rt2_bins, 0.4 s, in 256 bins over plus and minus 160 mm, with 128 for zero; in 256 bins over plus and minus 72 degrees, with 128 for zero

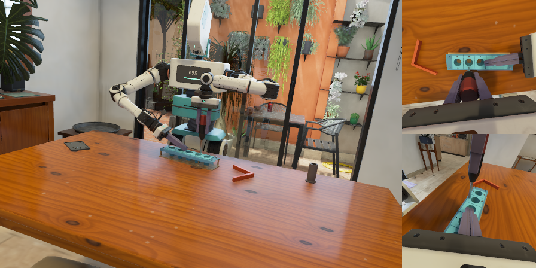R 370 79 66, -15 86 -49, 99 17 1, 0. L 353 161 169, -2 1 -100, 2 -100 -1, 34. Base. Camera 1725 634 500, -92 -32 -23, -35 93 10

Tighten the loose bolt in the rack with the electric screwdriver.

0 128 128 128 128 128 128 245 127 128 132 128 128 128 255 128 128 128
